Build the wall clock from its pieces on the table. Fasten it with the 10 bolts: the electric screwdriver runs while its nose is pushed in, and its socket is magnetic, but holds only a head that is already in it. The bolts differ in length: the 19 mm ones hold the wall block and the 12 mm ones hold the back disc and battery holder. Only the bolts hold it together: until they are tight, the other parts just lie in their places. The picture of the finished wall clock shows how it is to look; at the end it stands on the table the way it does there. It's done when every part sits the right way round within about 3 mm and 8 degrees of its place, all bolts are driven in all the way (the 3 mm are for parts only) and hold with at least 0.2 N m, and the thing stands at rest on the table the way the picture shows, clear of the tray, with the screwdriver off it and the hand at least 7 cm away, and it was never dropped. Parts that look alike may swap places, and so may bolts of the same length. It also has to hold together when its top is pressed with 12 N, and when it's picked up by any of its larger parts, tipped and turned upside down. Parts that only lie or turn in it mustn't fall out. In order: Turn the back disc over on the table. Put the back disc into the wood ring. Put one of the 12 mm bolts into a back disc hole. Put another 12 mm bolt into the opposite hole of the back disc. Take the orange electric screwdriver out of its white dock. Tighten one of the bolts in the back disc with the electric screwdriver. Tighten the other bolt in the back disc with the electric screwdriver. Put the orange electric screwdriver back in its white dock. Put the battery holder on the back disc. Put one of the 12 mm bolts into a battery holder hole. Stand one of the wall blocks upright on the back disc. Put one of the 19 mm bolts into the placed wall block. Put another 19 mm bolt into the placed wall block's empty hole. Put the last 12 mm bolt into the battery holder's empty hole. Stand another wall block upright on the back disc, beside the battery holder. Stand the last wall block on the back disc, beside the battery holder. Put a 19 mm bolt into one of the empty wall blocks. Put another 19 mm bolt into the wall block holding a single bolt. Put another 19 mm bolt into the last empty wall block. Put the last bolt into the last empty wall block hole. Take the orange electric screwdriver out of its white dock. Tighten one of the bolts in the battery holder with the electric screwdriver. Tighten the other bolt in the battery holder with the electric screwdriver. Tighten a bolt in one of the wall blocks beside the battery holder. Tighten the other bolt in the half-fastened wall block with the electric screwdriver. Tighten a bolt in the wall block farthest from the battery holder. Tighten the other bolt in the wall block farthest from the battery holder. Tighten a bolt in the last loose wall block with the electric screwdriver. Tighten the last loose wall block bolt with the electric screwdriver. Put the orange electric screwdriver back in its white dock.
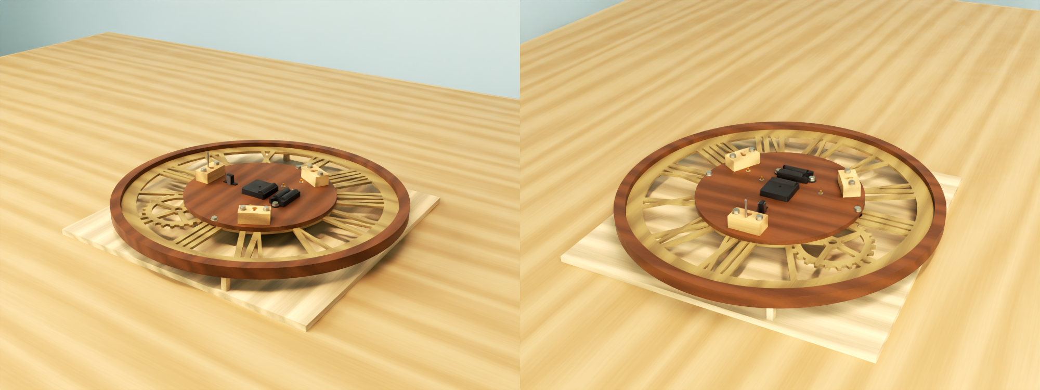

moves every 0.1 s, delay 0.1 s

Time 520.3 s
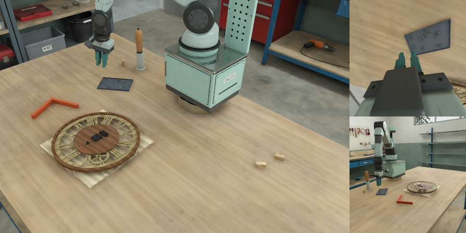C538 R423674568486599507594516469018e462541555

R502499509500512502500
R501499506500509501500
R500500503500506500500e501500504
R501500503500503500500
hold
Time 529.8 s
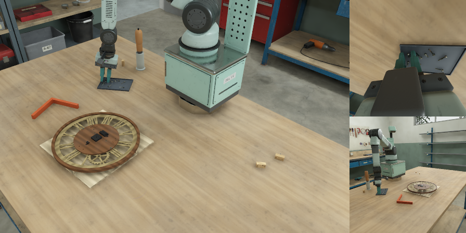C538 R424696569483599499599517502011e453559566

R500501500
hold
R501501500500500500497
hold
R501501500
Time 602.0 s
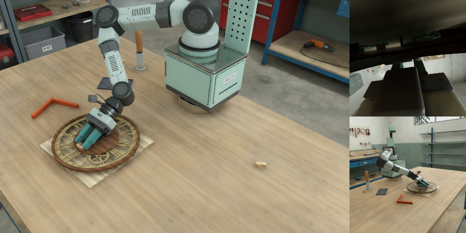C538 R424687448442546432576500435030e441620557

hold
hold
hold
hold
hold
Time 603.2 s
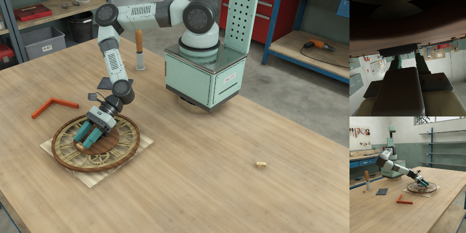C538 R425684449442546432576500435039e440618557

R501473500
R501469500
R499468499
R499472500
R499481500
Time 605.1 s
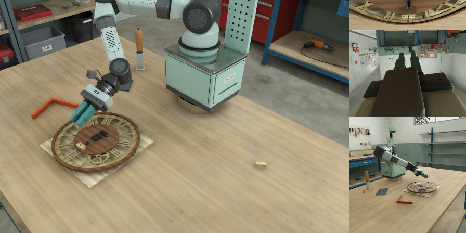C538 R424663450443541429581518445018e440598559

R500494507513483525500
R502494509515480528500
R504495511516479530500
R507497513518477532500
R509500517521475535500
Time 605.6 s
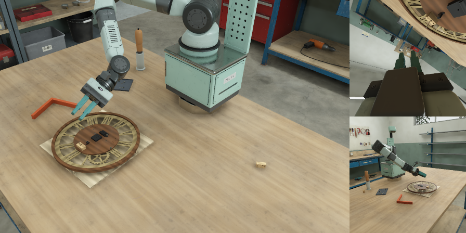C538 R425660454451533419571569485018e441586560

R511502522522474536500
R513505527524471537500
R514509533525469538500
R514511539525469537500
R514512546527468537500
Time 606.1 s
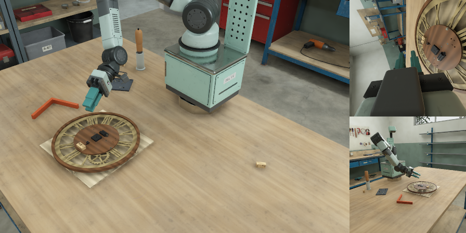C538 R431662469471541413502591542018e446570562

R513513552528466537500e518464496
R512513556527465534500
R511511562527464532500
R510509566527465529500
R508506569527465527500
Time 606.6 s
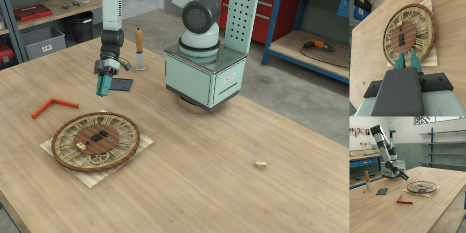C538 R437668500488568428421537548018e456552562

R507502569526466524500
R507498570525467521500
R506495566523469517500
R505492563522471514500
R505490557521474512500
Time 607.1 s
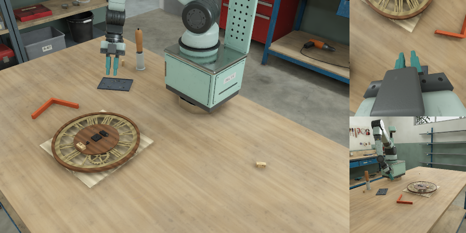C538 R440667537491590458401487494018e468537561

R505488552519476510500
R505488546517478507500
R504489538514482505500
R503490531511486504500
R503491524509489503500
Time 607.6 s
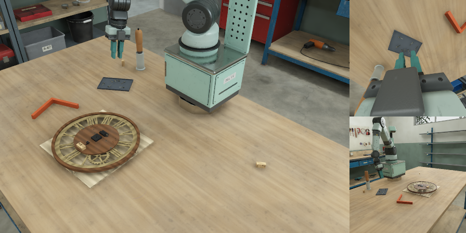C538 R442661563487598483415480450018e477529558

R502494516506493502500
R501497508503496501500
R500499503
R500500500501500500500
hold
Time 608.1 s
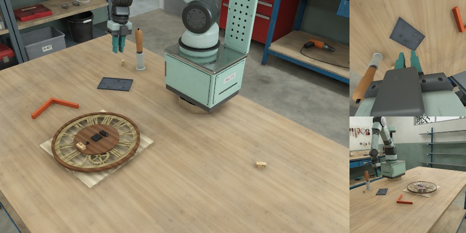C538 R443659569486598489421482441018e481527558

R500500500
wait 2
R500502500
R500506500
R500513500
R500519500
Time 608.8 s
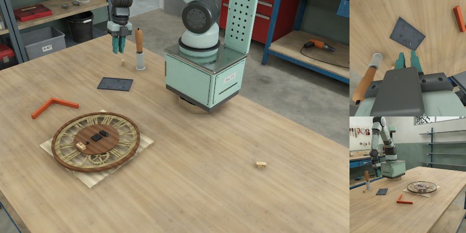C538 R443660569486598490421483441018e480528558

R499525500
R499528500
R499529500
R500529500
R500528500
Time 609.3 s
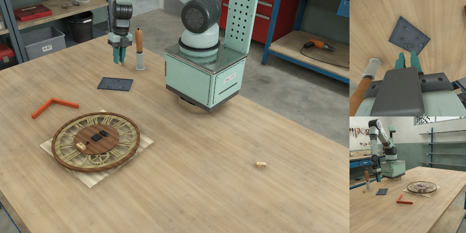C538 R442674569486599490421483441018e472537569

R499527500499501500500
R500523500
R501518500
R500511500
R499506500
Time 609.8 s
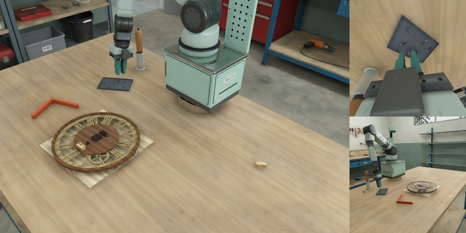C538 R442687569487598489421483442018e468550582

R500503499
hold
R500500500
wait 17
R500500500500500500492
R500501500
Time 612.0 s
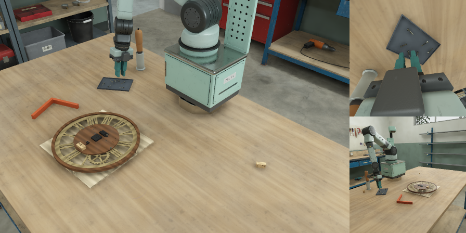C538 R442689569486598489421483442018e468552583

R499503499
R498506499
R497508498501499500500
R498509498
R498509498
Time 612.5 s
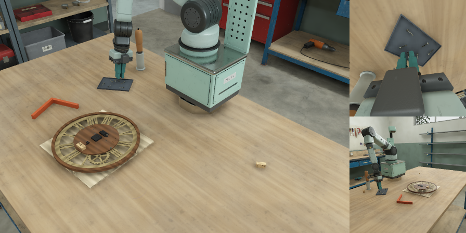C538 R441692568487599490421483441010e467554584

R498508499e497508504
R499507499e498507504
R500506500e499506504
R501505500e499505504
R501503500
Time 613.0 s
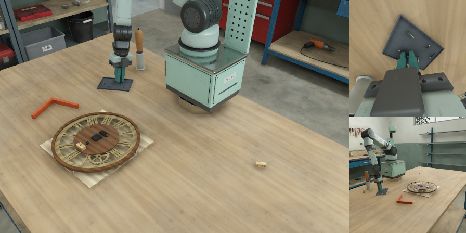C538 R441696568487599490421483441010e465558586

R500502500
R500501500
hold
hold
hold
hold
R500501500
R500502500
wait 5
R500501500500500501497
hold
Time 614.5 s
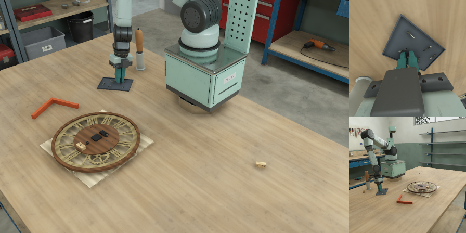C538 R441696568487599490421483441010e465559587

hold
hold
R499502499499500500497
hold
hold
